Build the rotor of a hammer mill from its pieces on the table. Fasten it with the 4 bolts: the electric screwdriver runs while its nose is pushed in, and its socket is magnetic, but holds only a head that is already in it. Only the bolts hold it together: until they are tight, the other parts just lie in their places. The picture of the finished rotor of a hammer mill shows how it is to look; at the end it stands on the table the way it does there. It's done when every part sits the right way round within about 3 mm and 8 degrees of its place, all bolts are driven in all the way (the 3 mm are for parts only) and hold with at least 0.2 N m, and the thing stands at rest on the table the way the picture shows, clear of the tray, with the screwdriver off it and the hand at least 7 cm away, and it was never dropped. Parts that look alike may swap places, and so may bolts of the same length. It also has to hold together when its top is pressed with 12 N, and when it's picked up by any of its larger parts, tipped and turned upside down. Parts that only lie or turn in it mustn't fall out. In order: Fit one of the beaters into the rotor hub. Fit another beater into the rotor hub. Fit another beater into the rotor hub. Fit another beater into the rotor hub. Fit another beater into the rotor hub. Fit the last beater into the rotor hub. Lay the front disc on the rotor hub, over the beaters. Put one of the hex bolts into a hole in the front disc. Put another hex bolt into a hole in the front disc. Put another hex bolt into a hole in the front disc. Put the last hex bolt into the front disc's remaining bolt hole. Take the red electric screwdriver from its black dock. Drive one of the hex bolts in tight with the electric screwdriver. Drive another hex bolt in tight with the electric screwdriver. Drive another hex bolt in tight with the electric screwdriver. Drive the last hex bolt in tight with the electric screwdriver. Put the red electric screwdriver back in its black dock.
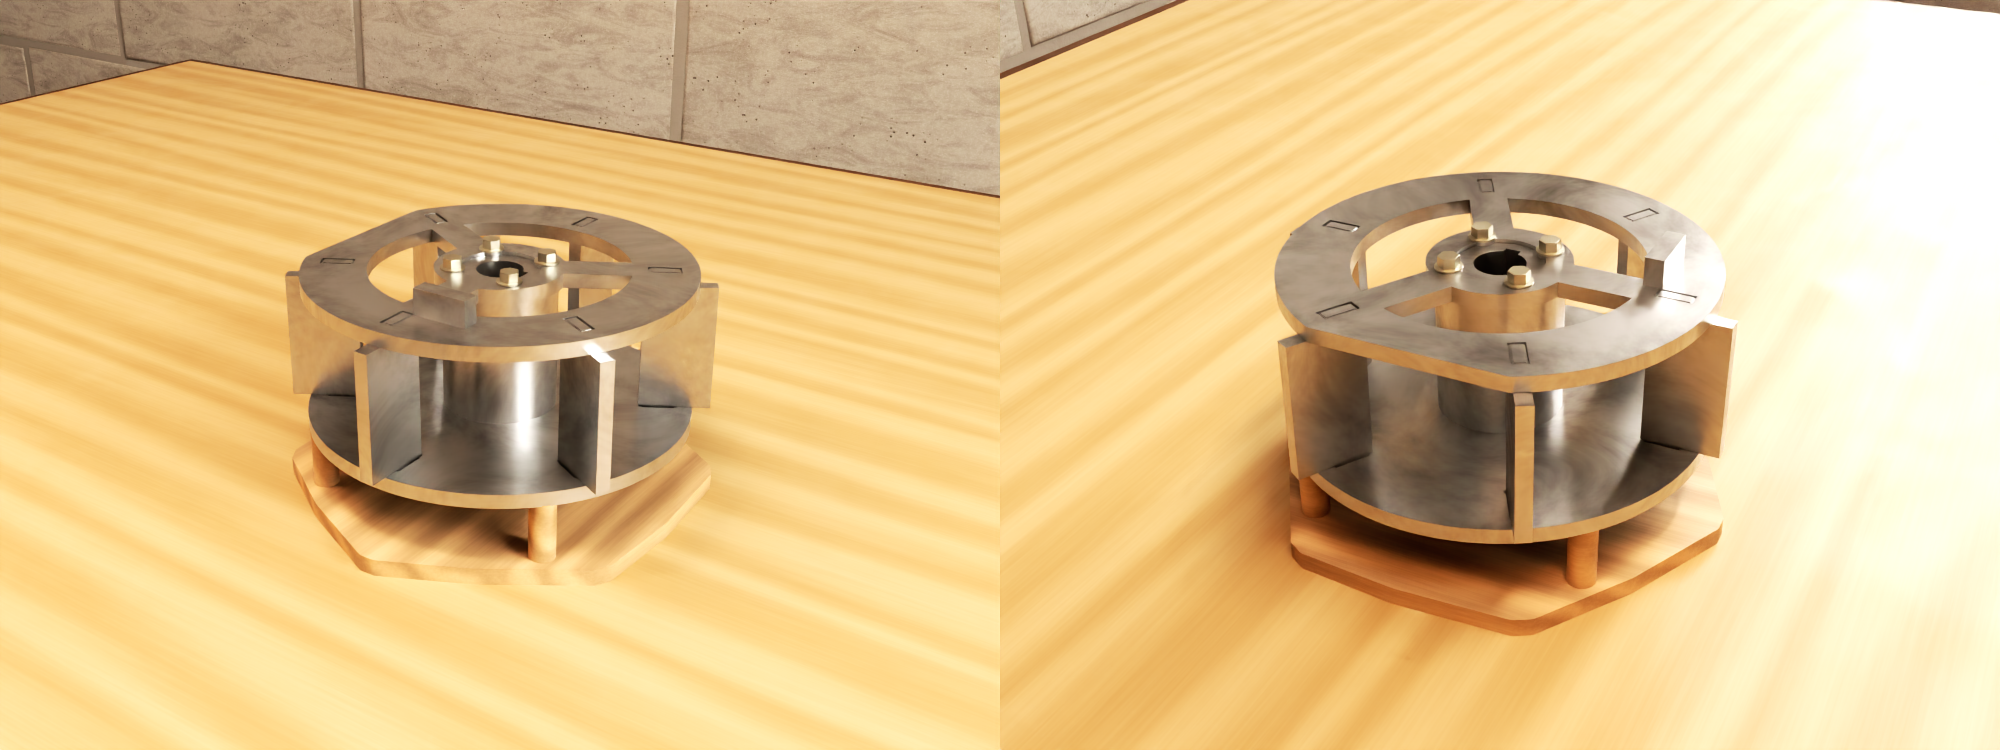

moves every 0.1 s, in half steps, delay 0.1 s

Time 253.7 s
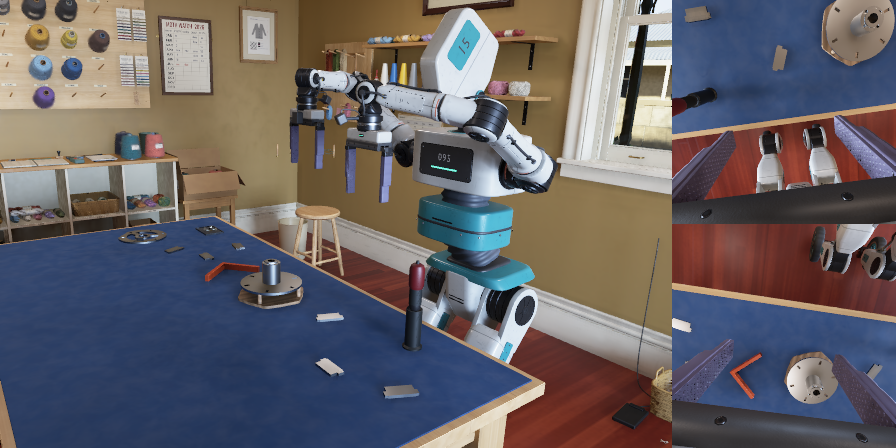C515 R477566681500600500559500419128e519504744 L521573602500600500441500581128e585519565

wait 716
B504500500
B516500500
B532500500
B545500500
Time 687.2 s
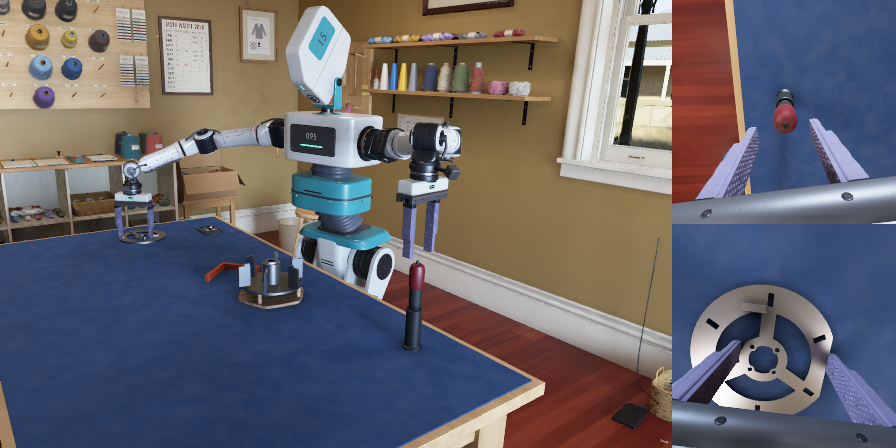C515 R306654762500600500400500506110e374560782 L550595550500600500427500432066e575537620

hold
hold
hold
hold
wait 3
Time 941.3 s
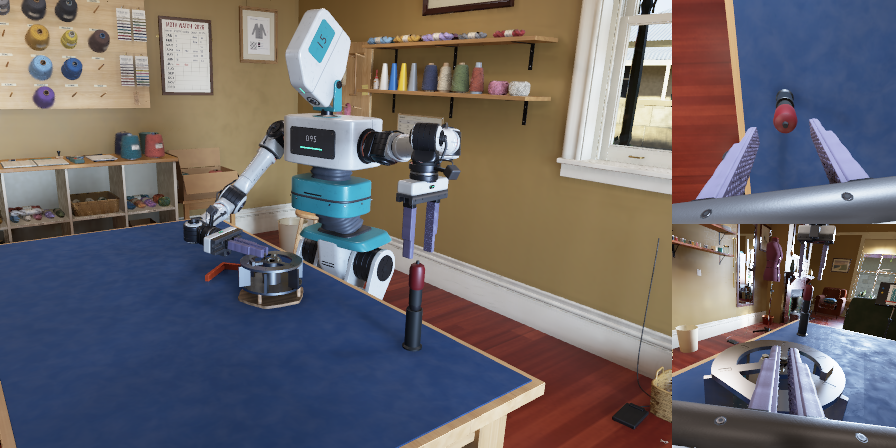C515 R451621626588508454454504412011e408606730 L549595550500600500427500432066e574539619

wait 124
R500502500 L500508498
R500506500 L500518498
R500508500 L498532498
R500506500500500500514 L499548496
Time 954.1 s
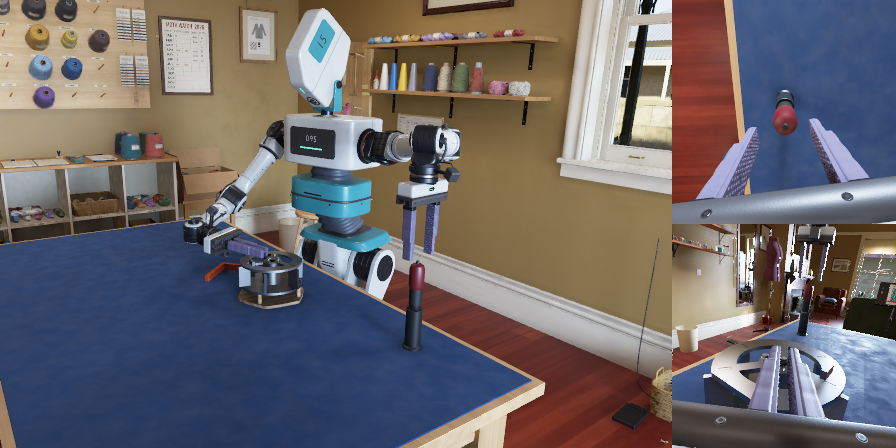C515 R451622626588508454453504412011e409606729 L549598549500600500427500432066e574540619

R500504500500500500506 L501558496500500498500
L500560498
R498494502 L500554498
R498486502 L500544498
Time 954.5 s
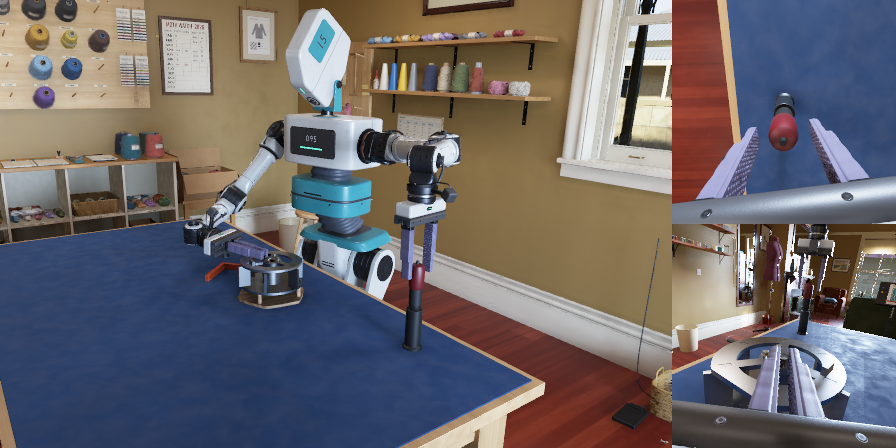C515 R451623626588508454454504412017e409606730 L549611549501600501427501432066e574544619

R493476507502500502500 L500530498
R485466514503500505500 L500516500500500502460
R475458528506500513500 L500506500498500502460
R466456545510500522500 L500500500500500500460
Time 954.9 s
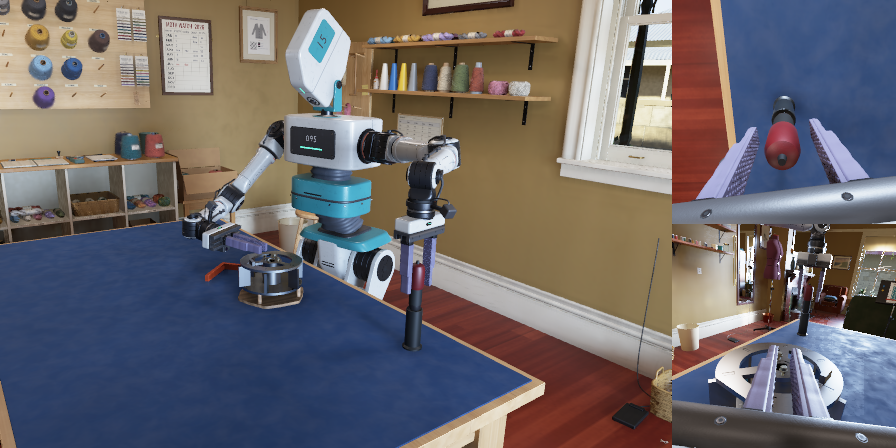C515 R448617628588512454453504412017e403604734 L549616548500600500427500432066e575546619

R457458560517500531500 L500498500500500500460
R454464569520498536500 L498500500500500500463
R450470577522498540500
R446478580523498543500
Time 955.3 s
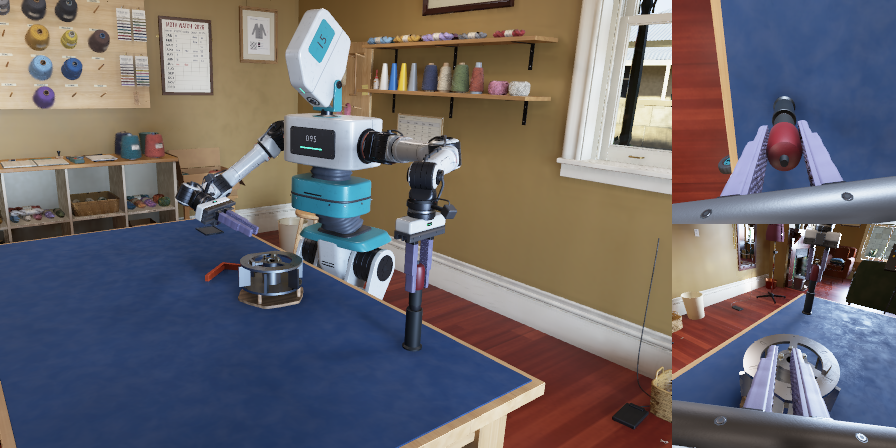C515 R439608642581539457452504412017e387593746 L550616548501600500427501432037e575546619

R441484583523498543500
R441492585525498545500
R439498587525498545500
R436500589525498545500
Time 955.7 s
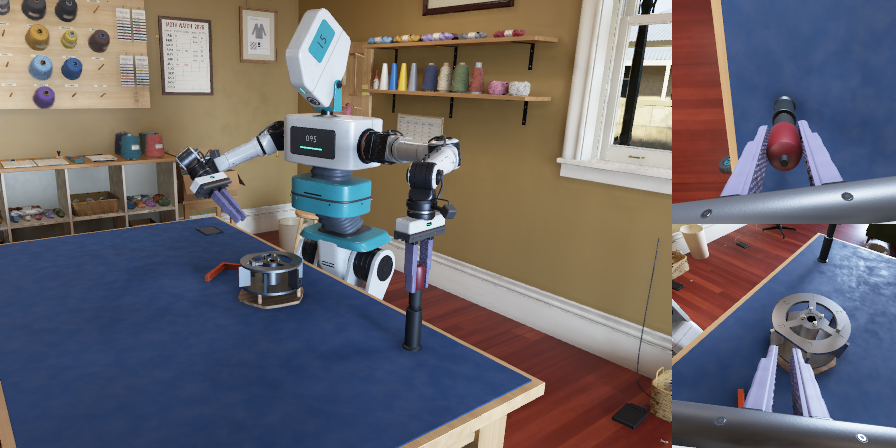C515 R426605660562571467451502413017e378579755 L550616548501600500427501432037e574546619

R434508590527498545500
R434514590526498547500
R434524588525498545500
R434532588525500545500
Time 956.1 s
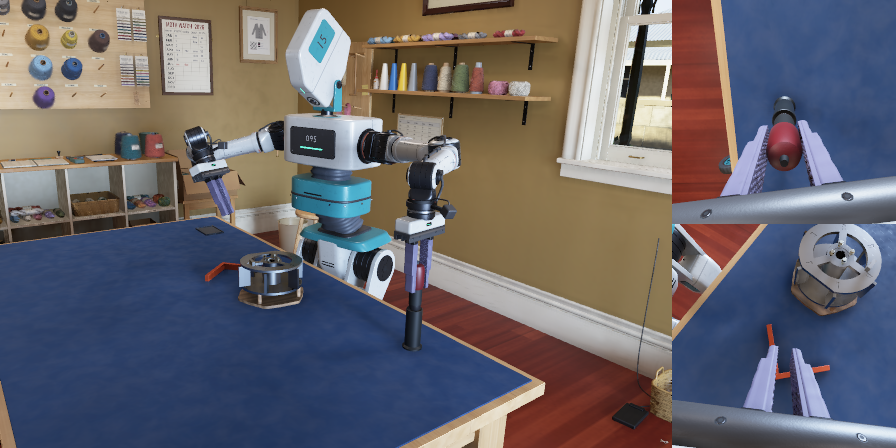C515 R412607680533592482450501413017e374569763 L550616548501600500427501432037e574546619

R440534581524500541500
R448528568521498534500
R463520549516498525500
R479512529509500516500e499488506
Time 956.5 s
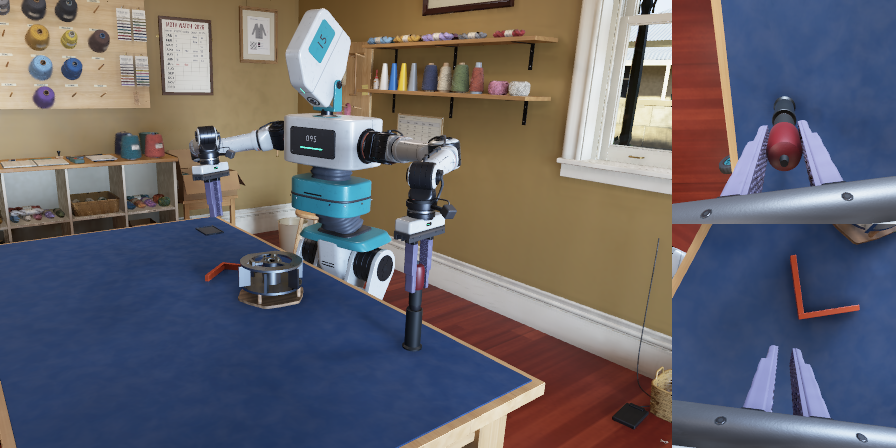C515 R399614696506600497450500413017e373566768 L550616548501600500427501432037e574546619

R489506514505500507500
hold
hold
hold
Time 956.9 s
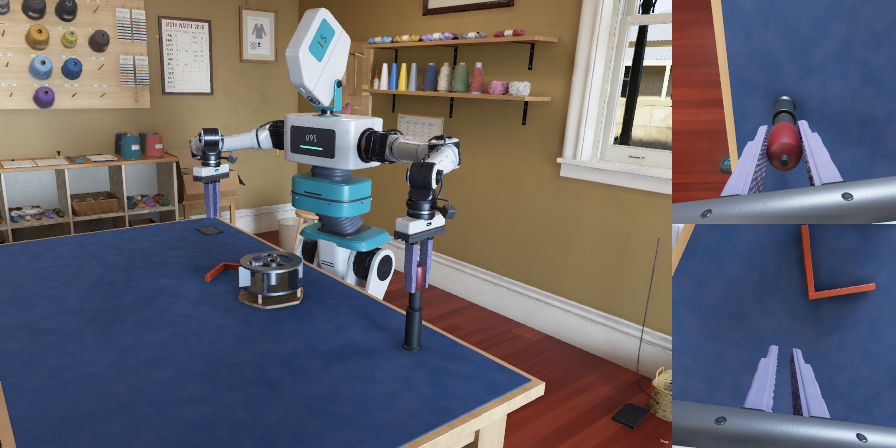C515 R397615699501600500450500413017e373565769 L550616548501600500427501432037e574545619

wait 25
L498496500
L498488502
L498472502
L500456500
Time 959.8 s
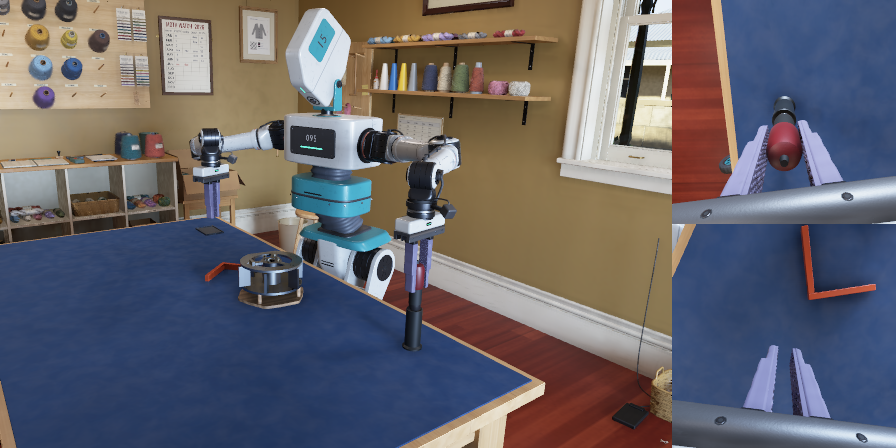C515 R397615699501600500450500413017e373565769 L549615549501600500427501432037e575545619

L502442500
L502432500
L500426500
L502424502
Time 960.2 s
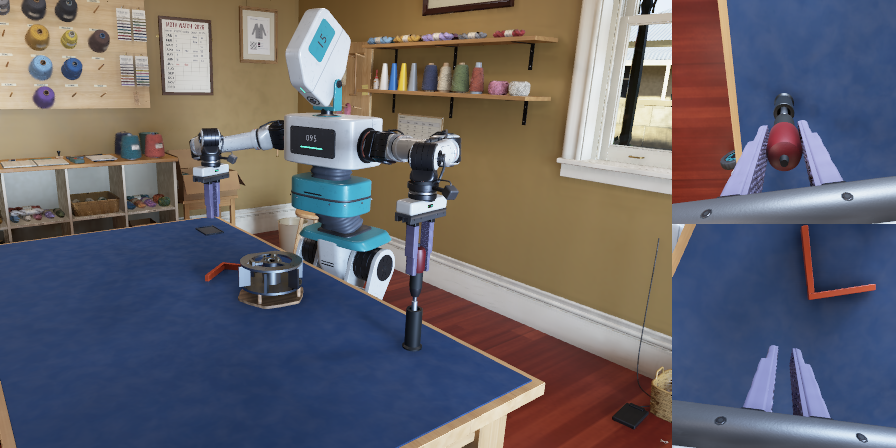C515 R397615699501600500450500413017e373565769 L549602549500600500427500432037e574541619

L497428508e493470503
L485438514
L469454527
L452470543
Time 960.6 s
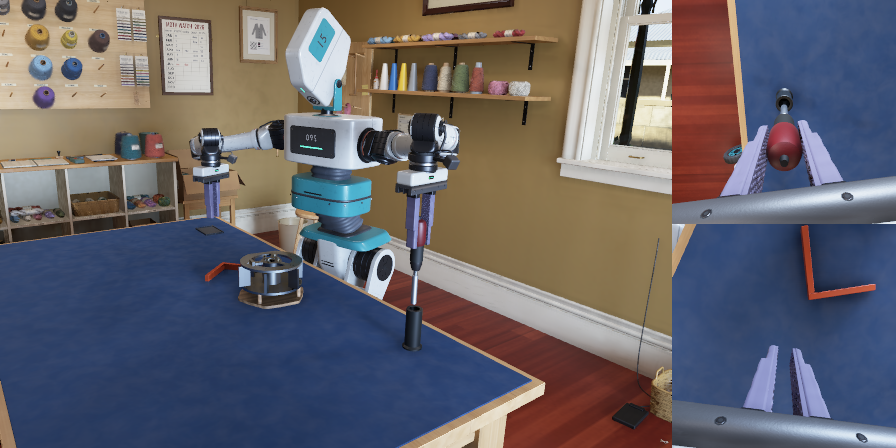C515 R397615699501600500450500413017e373565769 L547587551500600500427500432037e573536620

L438482554
L428490563
L422492566e505494505
L421492568
